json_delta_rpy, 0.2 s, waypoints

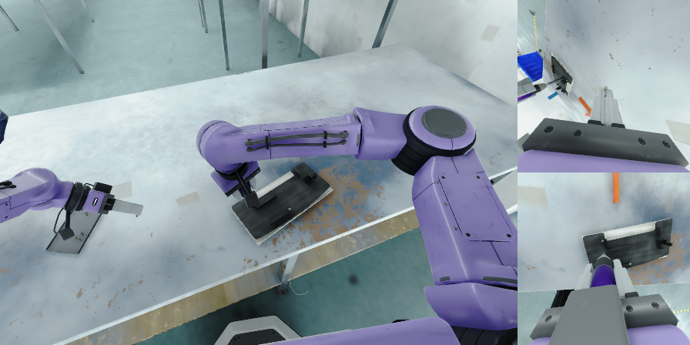R 457 -19 151, 18 -16 -97, 48 -85 23, 37. L 483 285 73, 6 -70 -71, 53 62 -58, 2. Base. Camera 125 -10 638, 61 -8 -78, -14 -99 0

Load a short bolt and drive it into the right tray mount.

{"right": {"position": {"x": -17.3, "y": 18.6, "z": -6.1}, "rotation": {"roll": -7.8, "pitch": -7.3, "yaw": 0.5}, "grip": 0.01}, "left": {"position": {"x": -19.3, "y": -59.1, "z": -0.1}, "rotation": {"roll": -1.1, "pitch": 25.1, "yaw": 24.1}, "grip": 0.06}}
